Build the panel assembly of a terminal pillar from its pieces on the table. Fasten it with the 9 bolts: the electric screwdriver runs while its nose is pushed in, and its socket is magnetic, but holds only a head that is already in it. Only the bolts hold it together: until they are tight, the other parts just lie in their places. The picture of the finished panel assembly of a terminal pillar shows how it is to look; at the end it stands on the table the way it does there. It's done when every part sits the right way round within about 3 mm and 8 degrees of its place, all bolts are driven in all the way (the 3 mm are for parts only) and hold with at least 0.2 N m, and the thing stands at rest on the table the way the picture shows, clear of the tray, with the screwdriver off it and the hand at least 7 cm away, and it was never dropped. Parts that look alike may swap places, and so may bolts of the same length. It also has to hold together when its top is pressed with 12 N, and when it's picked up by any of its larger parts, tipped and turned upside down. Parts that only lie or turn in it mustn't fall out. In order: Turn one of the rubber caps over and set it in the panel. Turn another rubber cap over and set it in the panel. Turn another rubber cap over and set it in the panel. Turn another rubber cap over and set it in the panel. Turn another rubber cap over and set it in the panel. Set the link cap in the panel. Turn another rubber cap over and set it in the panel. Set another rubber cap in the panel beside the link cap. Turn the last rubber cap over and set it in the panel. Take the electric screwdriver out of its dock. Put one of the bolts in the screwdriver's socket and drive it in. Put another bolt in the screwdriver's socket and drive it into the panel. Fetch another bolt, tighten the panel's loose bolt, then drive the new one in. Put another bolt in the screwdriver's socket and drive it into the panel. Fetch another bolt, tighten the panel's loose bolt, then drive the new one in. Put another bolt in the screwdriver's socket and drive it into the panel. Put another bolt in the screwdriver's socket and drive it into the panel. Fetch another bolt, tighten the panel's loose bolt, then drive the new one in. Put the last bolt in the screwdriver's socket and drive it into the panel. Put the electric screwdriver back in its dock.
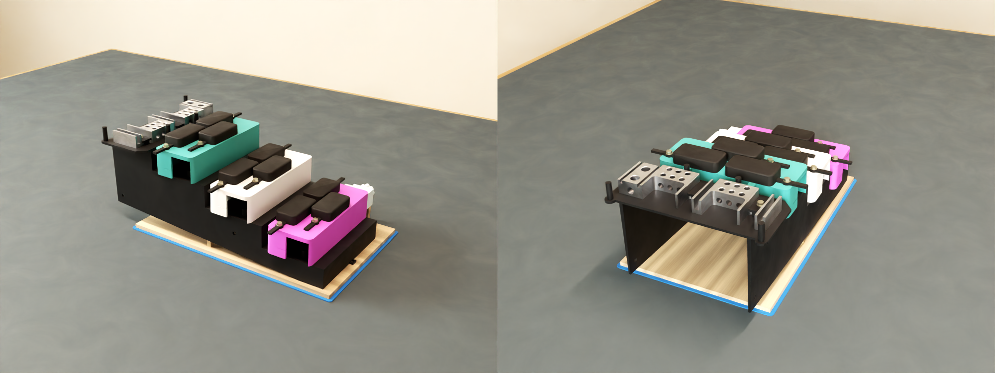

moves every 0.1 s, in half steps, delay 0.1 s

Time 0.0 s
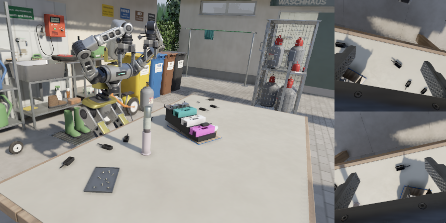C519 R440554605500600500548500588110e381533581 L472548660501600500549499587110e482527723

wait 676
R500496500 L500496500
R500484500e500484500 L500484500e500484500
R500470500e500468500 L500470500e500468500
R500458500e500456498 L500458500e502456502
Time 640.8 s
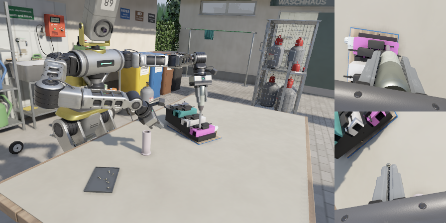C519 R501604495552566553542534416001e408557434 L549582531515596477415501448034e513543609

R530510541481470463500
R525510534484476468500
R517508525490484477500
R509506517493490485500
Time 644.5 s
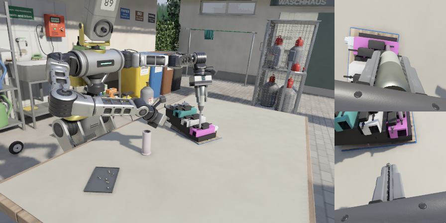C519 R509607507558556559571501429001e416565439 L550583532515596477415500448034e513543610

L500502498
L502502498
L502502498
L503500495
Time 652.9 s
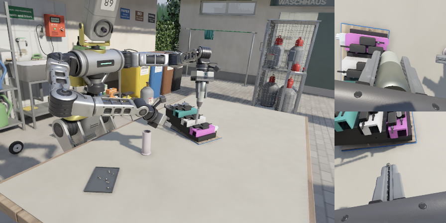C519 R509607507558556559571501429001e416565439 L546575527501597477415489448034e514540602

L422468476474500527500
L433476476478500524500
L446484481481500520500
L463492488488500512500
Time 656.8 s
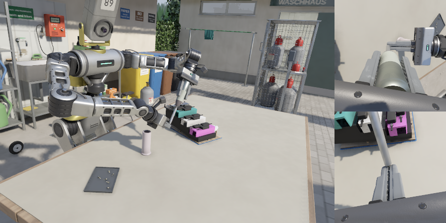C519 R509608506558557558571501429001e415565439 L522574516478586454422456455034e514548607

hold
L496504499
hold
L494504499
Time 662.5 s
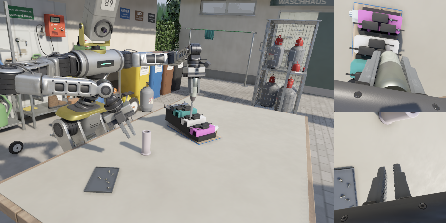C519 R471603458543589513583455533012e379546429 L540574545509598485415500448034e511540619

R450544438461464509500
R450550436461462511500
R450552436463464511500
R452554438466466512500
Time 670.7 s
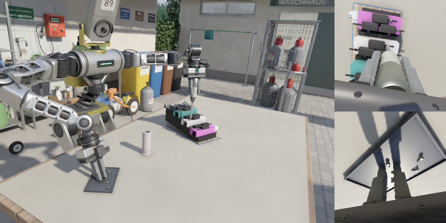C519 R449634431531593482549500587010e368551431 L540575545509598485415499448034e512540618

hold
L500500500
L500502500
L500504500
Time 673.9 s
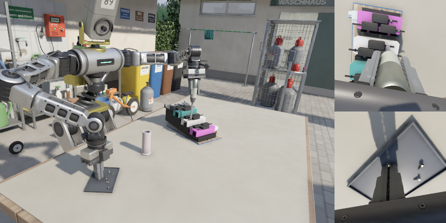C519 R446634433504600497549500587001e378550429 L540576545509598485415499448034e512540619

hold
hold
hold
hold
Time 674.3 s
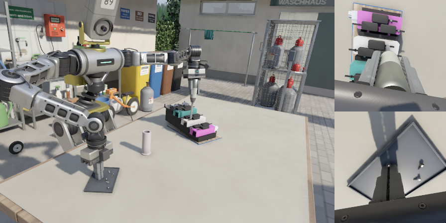C519 R446634433504600497549500587001e378550429 L540576545509598485415499448034e512540619

hold
hold
L500502500
L500506498
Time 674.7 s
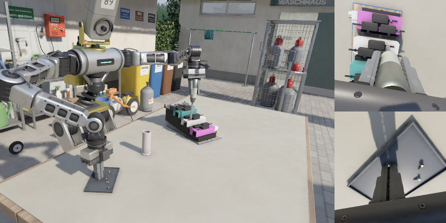C519 R446634433504600497549500587001e378550429 L540576545509598485415499448034e512540619

L500510500
L500514500
L500514500
L502512500
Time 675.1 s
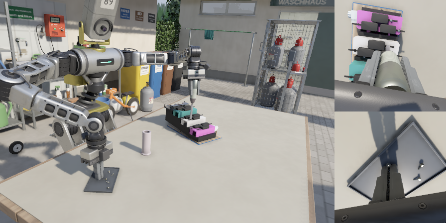C519 R446634433504600497549500587001e378550429 L540577545509598485415500448034e512540619

L502512500
L502514500
hold
L500514500
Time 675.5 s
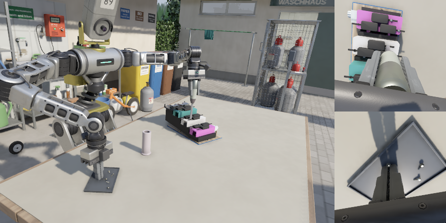C519 R446634433504600497549500587001e378550429 L540578545509598485415499448034e512540619

hold
L500516500
hold
L502514500
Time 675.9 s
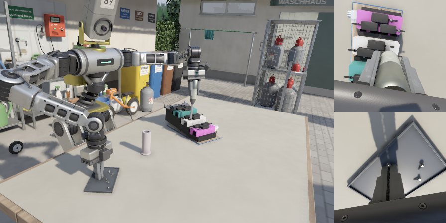C519 R446634433504600497549500587001e378550429 L540578545509598485415500448034e511540619

L502512500
hold
L500508500
hold
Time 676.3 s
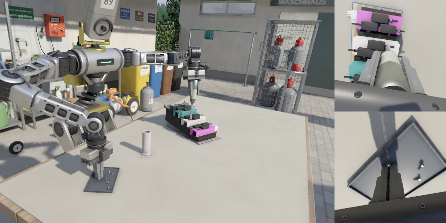C519 R446634433504600497549500587001e378550429 L540578545509598485415500448034e512540619

L500504498
L500500498
L500500498
hold
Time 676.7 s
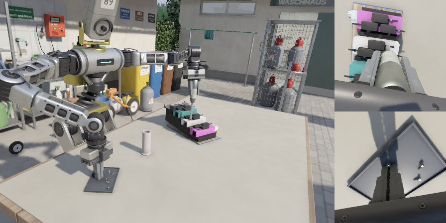C519 R446634433504600497549500587001e378550429 L540577545509598485415500448034e512540619

hold
hold
hold
hold
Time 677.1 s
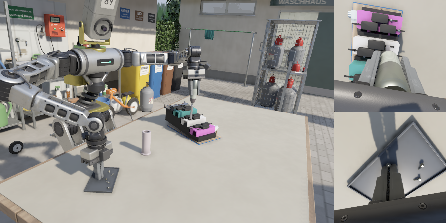C519 R446634433504600497549500587001e378550429 L540577544509598485415500448034e512540619

hold
hold
hold
hold
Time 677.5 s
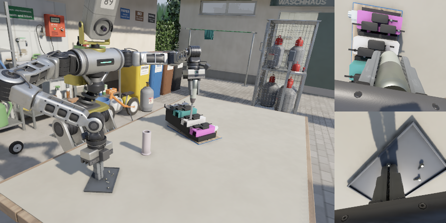C519 R446634433504600497549500587001e378550429 L540577544509598485415500448034e512540619

hold
hold
hold
hold
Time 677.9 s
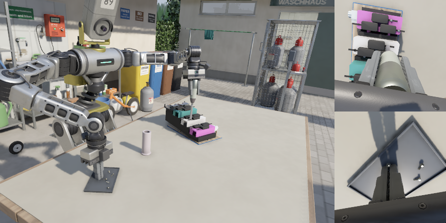C519 R446634433504600497549500587001e378550429 L540577544509598485415500448034e512540619

hold
hold
hold
hold
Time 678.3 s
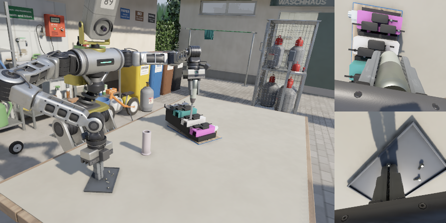C519 R446634433504600497549500587001e378550429 L540577544509598485415500448034e512540619

hold
hold
hold
hold
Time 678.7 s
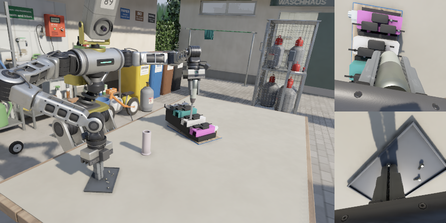C519 R446634433504600497549500587001e378550429 L540577544509598485415500448034e512540619

hold
hold
hold
hold
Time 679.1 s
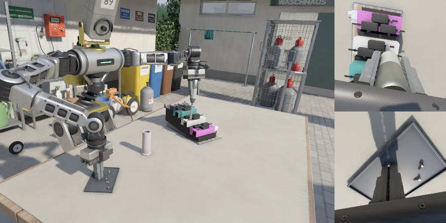C519 R446634433504600497549500587001e378550429 L540577544509598485415500448034e512540619

hold
hold
hold
hold
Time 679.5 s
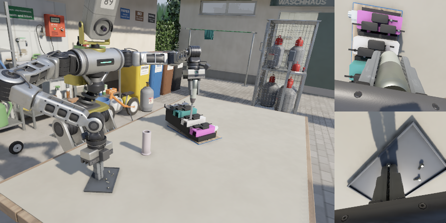C519 R446634433504600497549500587001e378550429 L540577544509598485415500448034e512540619

hold
hold
hold
hold
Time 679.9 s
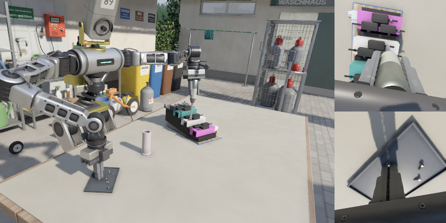C519 R446634433504600497549500587001e378550429 L540577544509598485415500448034e512540619

hold
hold
hold
hold
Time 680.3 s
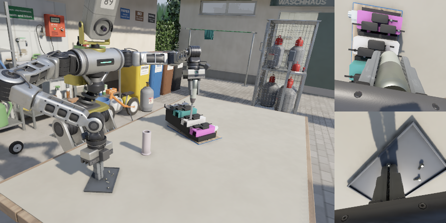C519 R446634433504600497549500587001e378550429 L540577544509598485415500448034e512540619

hold
hold
hold
hold
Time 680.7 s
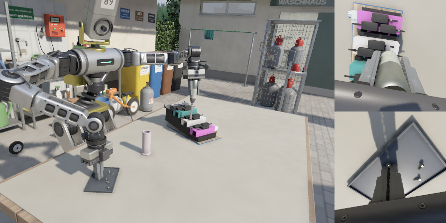C519 R446634433504600497549500587001e378550429 L540577544509598485415500448034e512540619

hold
hold
hold
hold
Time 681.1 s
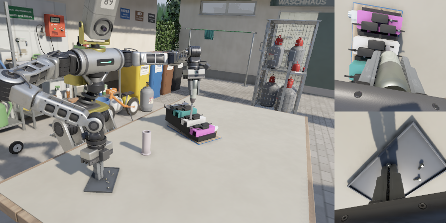C519 R446634433504600497549500587001e378550429 L540577544509598485415500448034e512540619

hold
hold
hold
hold
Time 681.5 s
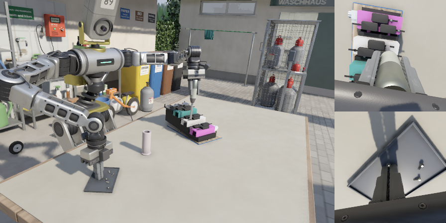C519 R446634433504600497549500587001e378550429 L540577544509598485415500448034e512540619

hold
hold
hold
R500500500 L500502500
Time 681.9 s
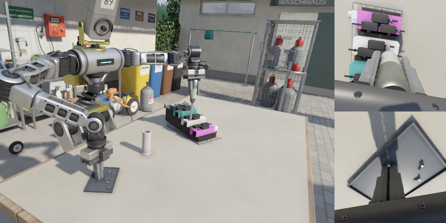C519 R446634433504600497549500587001e378550429 L540577544509598485415500448034e512540619

R502492502 L500498500
R507482503502504498500 L500492500
R514470510505510495500 L500486500
R520460523509518494500 L500480498
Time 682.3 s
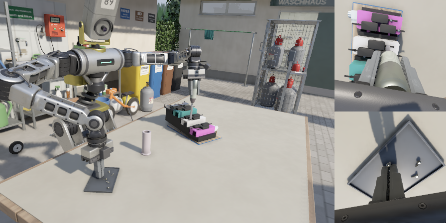C519 R447632434505600498551499586001e378550429 L540577545509598485415500448034e512540619

R532450539513526492500 L498480498
R542444551516534489500 L495484495498500502500
R545442559520540488500 L487482484493500507500
R548446560524542489500 L478478469486500513500
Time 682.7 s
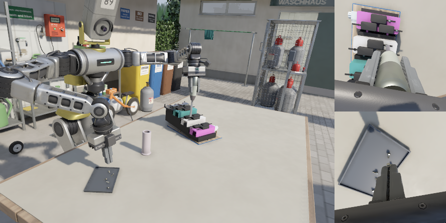C519 R455620443513599507568486572001e378548429 L539573543507598483415498448034e512539618

R550448564526544489500 L467476455481500520500
R555450565529544491500 L459476444478502524500
R559456565531544492500e530494499 L456482435474502527500
R560464562531544494500 L459488434474500525500
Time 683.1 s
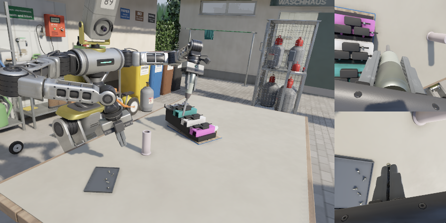C519 R466609457524595520586469541001e382547429 L532568533492595469416476450034e513539614

R559470565533544494500 L465492443477500520500
R557476569536544495500 L472496456484500515500
R557484569536542497500 L481500473492500510500
R557490565536540499500 L492502487495500505500
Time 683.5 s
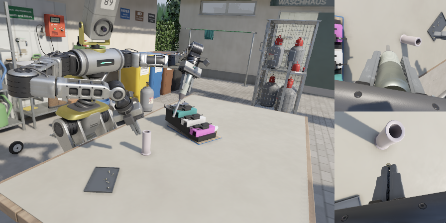C519 R479603472536587534592461501001e390548429 L525567521479587456421458455034e513543610

R557496565539538501500 L497500496
R557498565539538503500e543516511
R559504565541536503500
R557510567542534505500
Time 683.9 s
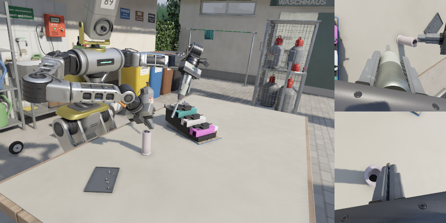C519 R492602486546576546588469464001e400552431 L524567520478586454422456456034e513544610

R555514567542534507500 L500500500
R552514564540532507500
R545516555536526506500
R537516544529520505500
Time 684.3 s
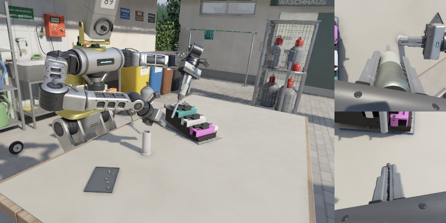C519 R504605501554563555577489437001e410559436 L524568520478586454422456456034e513544610

R526512530523514504500e521518514
R515506518514508501500
R507502507
hold
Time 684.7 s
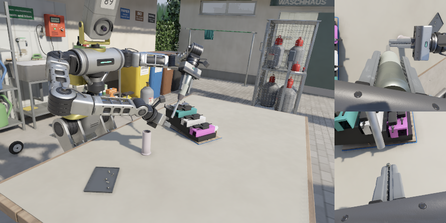C519 R509607507558556559571501429001e415564439 L524568520478586454422456456034e513544610

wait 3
R500498500
L500496500
R500498500e501508496
hold
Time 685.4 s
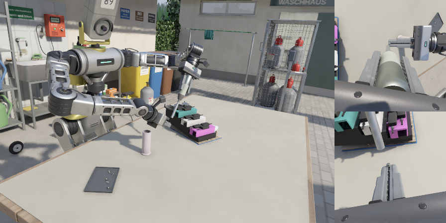C519 R509607507558556559571501429001e415564439 L524568520478586454422456456034e513544609

Re499518494 Le501516494
hold
R498502500e501518494 L498500500e501516494
hold
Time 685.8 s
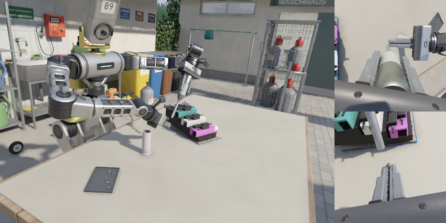C519 R509607507558556559571501429001e415567439 L524568520478586454422456456034e514547608

hold
hold
hold
R500502500
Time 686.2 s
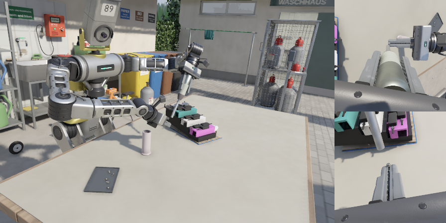C519 R509607507558556559571501429001e415568438 L524567520478586454422456456034e514548608

hold
hold
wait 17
L500502498
L499508492
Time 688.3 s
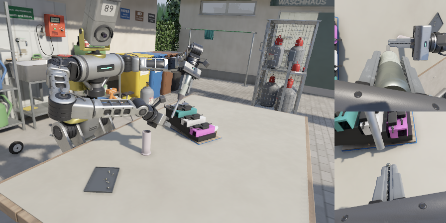C519 R509607507558556559571501429001e415568438 L524568520478586454422456456034e514548608

L496512489
L494514487
L494512489
L495510493
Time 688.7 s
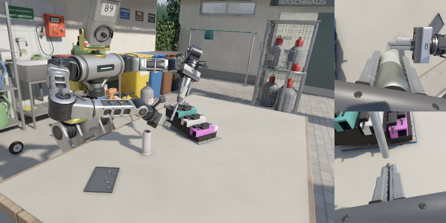C519 R509607507558556559571501429001e415568438 L523571518478586455422456456034e514549607

L495508497
L497506496
L497506496
L495506497
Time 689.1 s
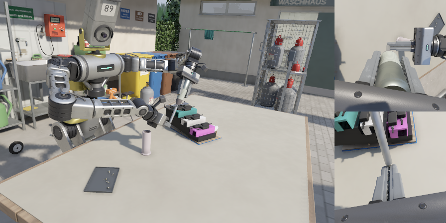C519 R509607507558556559571501429001e415568438 L522573516478586454422456456034e514550606

L495510497
L495512495
L495512495
L495512495
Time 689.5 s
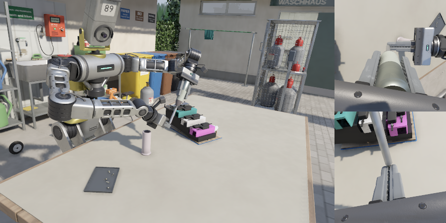C519 R509608506558557558571501429001e415568438 L522574516478586455422456456034e514551606

L495510497
R503488504 L496508501
L496506499
L493506497
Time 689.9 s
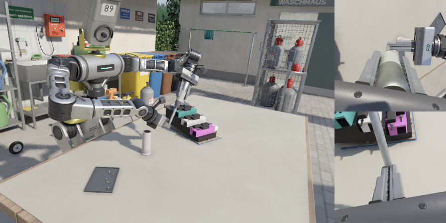C519 R509608506558557558571501429001e415568438 L521575516477586455422456456034e514551606

L495504495
hold
L502498500
L505490503
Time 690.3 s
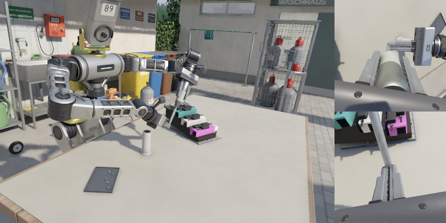C519 R509608506558557558570501429001e415568438 L521575516478586455422457455034e514551606

L503490504
hold
hold
hold
hold
